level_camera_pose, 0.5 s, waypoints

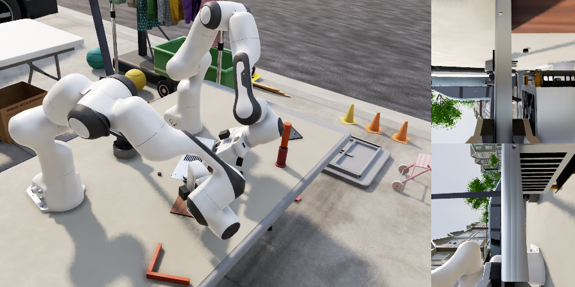R -48 842 1112, -52 0 86, -1 100 0, 1. L 51 874 1368, -83 51 20, -24 0 -97, 15. Camera 1012, 3 53 85, 100 -6 0
R488711528448500586499600500001 L513718592417551520476500403015

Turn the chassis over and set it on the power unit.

R488711527448499586497600499000 L513718591417552520476499403000
